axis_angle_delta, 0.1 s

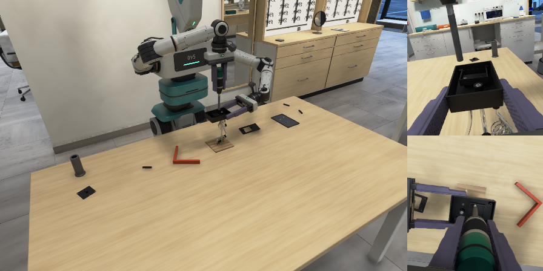R 427 -25 337, 0 -1 -100, -9 -100 1, 34. L 414 15 184, -8 -98 -17, -100 9 0, 75. Base. Camera 1342 -708 784, -71 46 -53, 56 83 -3

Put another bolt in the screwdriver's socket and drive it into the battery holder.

right position: 0.0 0.0 0.0; gripper: 0.0
left position: 0.0 0.0 -0.3; rotation: 0.96 -0.28 -0.01 0.5; gripper: 7.1
base: 0.0 0.0 0.0
